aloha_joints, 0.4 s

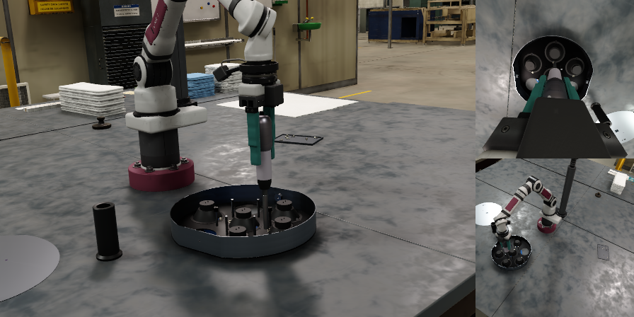R joints 8 35 84 -19 71 -40, 453 -63 163, 0 1 -100, 21 -98 -1, 35. Camera 1169 -741 435, -73 63 -27, 66 75 -5
[0.144, 0.617, 1.465, -0.330, 1.245, -0.701, 0.44]

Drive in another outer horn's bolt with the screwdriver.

[0.141, 0.616, 1.467, -0.343, 1.242, -0.688, 0.00]
